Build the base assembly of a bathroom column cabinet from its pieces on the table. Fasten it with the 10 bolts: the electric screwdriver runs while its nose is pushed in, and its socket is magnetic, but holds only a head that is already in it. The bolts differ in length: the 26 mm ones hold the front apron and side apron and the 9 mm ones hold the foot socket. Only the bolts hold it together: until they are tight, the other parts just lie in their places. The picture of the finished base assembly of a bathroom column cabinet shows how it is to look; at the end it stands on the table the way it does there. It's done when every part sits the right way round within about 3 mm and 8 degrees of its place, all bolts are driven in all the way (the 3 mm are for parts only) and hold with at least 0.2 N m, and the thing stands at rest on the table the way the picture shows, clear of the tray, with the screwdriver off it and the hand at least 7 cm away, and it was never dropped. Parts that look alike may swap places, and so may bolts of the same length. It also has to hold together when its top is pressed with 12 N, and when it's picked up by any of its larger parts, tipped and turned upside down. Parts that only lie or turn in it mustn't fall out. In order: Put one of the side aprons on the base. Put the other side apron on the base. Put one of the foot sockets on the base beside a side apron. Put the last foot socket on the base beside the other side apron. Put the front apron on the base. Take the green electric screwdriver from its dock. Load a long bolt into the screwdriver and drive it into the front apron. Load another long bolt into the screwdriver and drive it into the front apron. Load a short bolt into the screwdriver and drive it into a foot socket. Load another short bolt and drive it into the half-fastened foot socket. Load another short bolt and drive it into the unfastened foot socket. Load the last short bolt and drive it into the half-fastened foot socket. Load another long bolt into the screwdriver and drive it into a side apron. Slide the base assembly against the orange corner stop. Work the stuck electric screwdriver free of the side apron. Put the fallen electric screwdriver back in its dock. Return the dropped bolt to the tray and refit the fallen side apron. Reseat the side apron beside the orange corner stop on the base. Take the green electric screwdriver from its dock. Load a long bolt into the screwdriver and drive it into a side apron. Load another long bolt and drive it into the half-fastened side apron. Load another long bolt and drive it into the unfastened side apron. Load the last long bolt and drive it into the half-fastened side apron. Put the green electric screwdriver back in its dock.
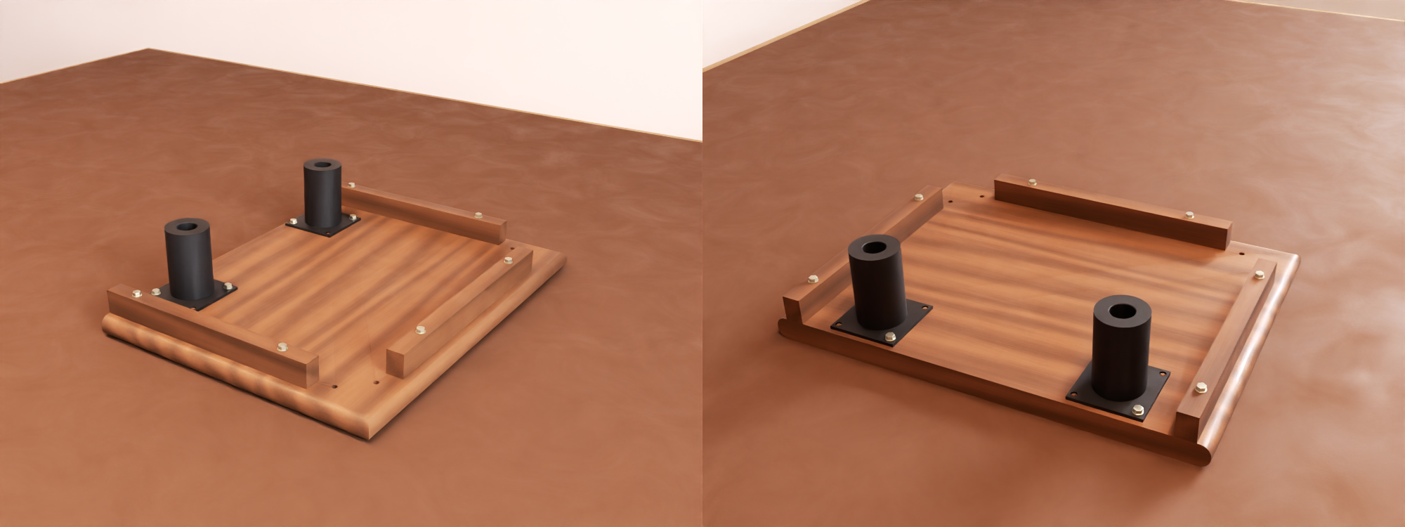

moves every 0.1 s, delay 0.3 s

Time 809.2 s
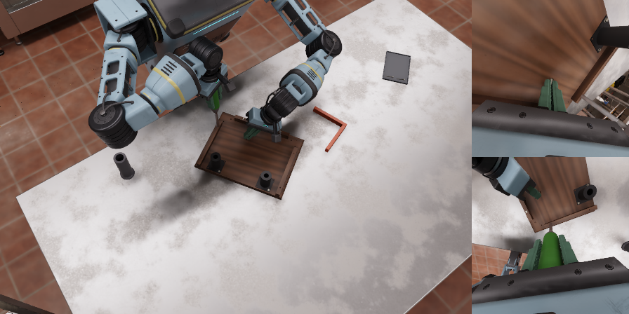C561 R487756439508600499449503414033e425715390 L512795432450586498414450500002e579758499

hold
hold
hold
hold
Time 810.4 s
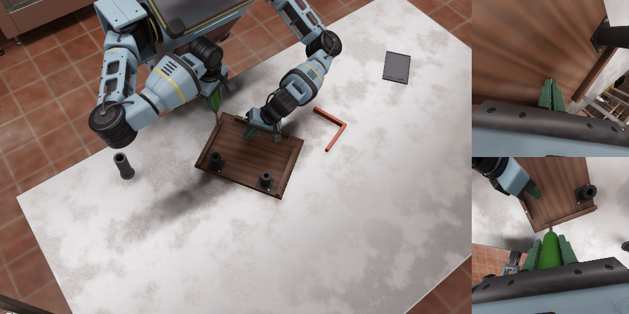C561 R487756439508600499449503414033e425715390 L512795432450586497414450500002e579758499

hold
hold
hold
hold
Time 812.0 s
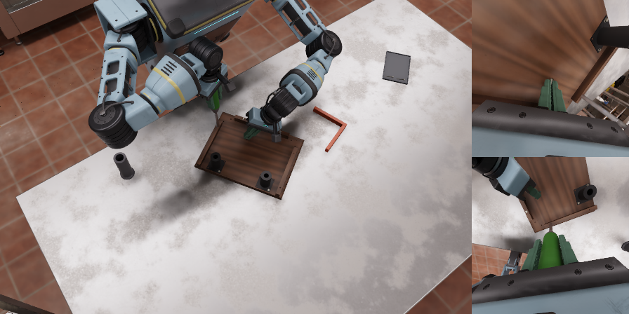C561 R487756439508600499449503414033e425715390 L512795432450586497414450500002e579758499

hold
hold
hold
hold
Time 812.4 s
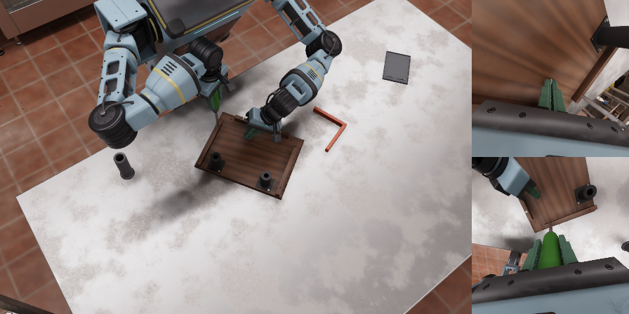C561 R487756439508600499449503414033e425715390 L512795432450586498414450500002e579758499

hold
hold
hold
hold
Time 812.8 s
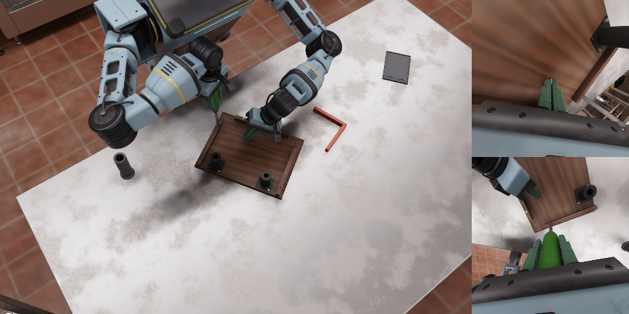C561 R487756439508600499449503414033e425715390 L512795432450586498414450500002e579758499

hold
hold
hold
hold
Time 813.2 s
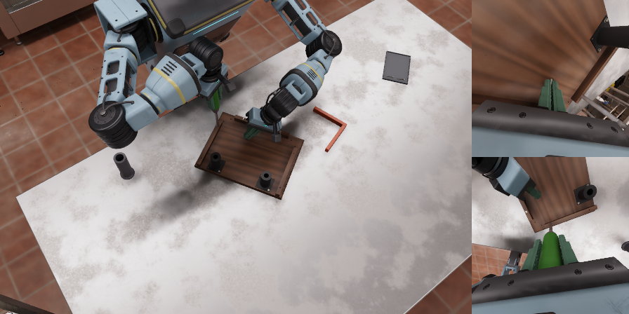C561 R487756439508600499449503414033e425715390 L512795432450586497414450500002e579758499

hold
hold
L505520505
L505517505
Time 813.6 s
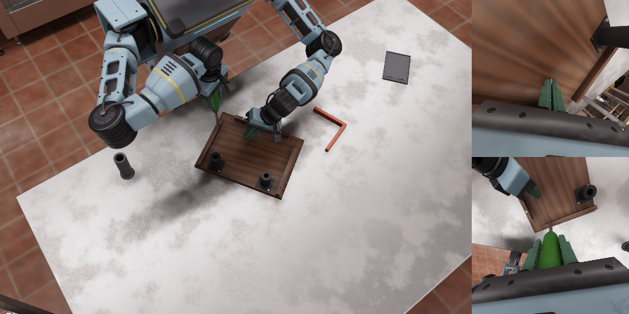C561 R487756439508600499449503414033e425715390 L512795432450586497414450500002e579758499

L505513505
L504507505
L502503505503501498500
R501500499 L498500507503504500500
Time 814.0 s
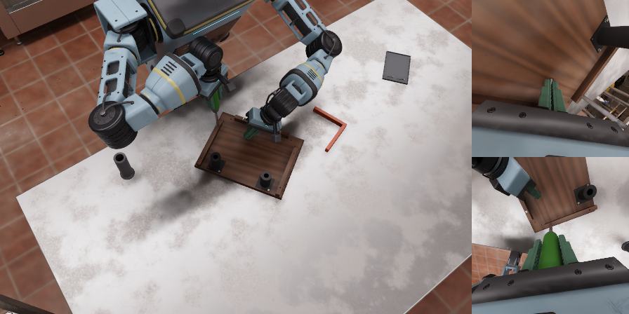C561 R487756439508600499449504414033e425715390 L512795432450587498413450500002e579758499

L491499508503508502500
L485500508503512504500
L483500508502514505500
L483500509502514506500
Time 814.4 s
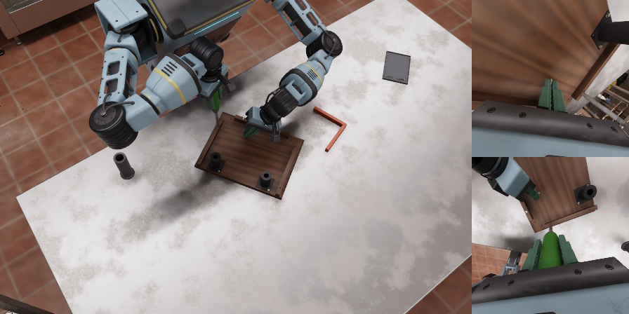C561 R487756439507600500449503414033e425715390 L511794434450586503414450503002e578758498

L483501509503514506500
L483502509503514506500
L484503508502512505500
L489505506501508503500
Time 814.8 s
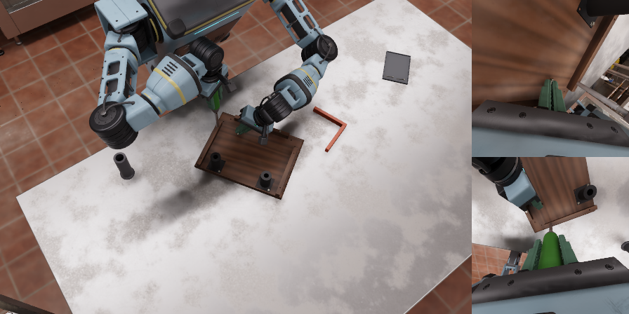C561 R487756439507600500449503414033e425715390 L503794438445582518421442519002e574759494

L493507503501504502500
hold
hold
hold
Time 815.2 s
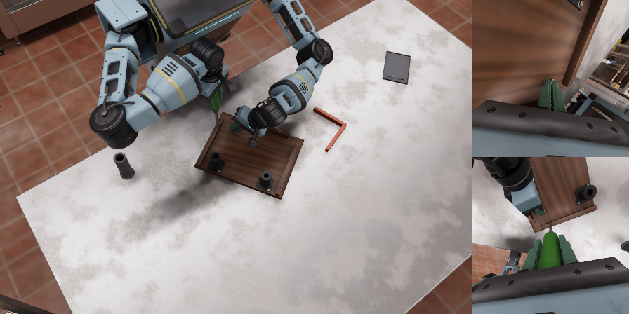C561 R487756439507600500449503414033e425715390 L500794440444579526427438528002e570759491

hold
hold
hold
hold
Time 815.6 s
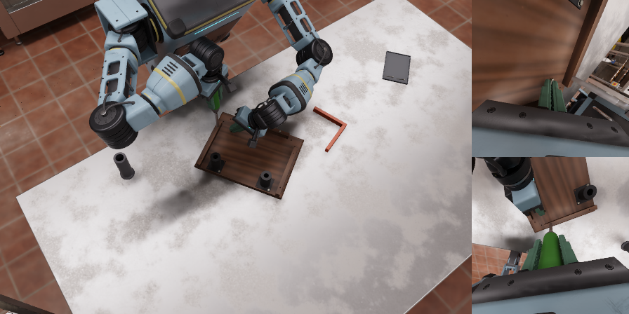C561 R487756439507600500449503414033e425715390 L500794440444578526427438528002e570759491

hold
hold
hold
hold
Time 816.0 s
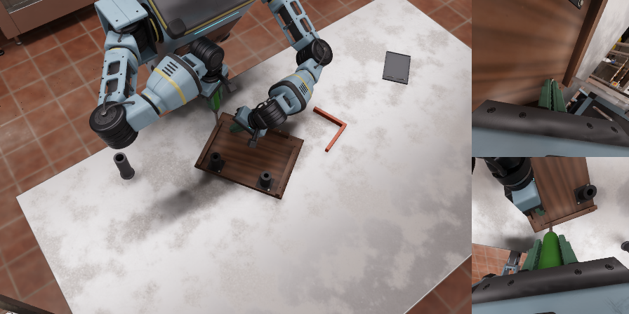C561 R487756439507600500449503414033e425715390 L500794440444578526427438528002e570759491

hold
L495506502
L495508502
L494509502
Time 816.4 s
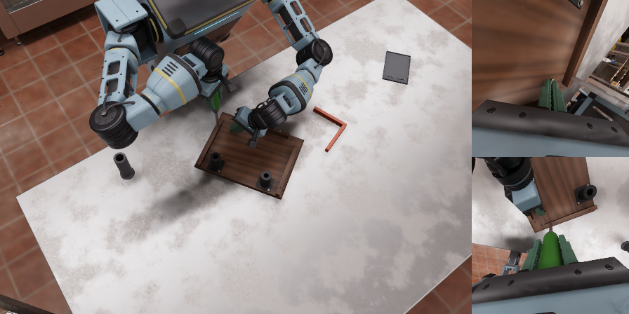C561 R487756439507600500449503414033e425715390 L500794440444578526427438528002e570759491

R500499499503500497500 L500500500500500500500
hold
R500499500
hold
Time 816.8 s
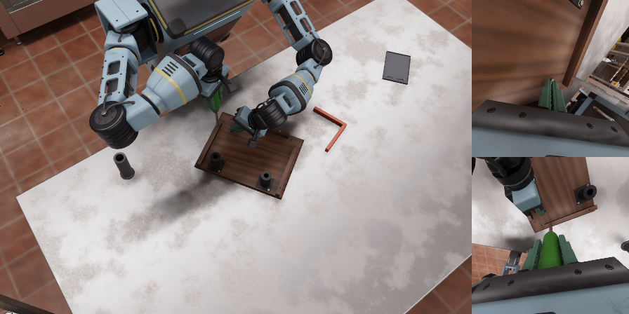C561 R487756439507600500449504414033e425715390 L500794440444578526427438528002e570759491

hold
hold
hold
hold
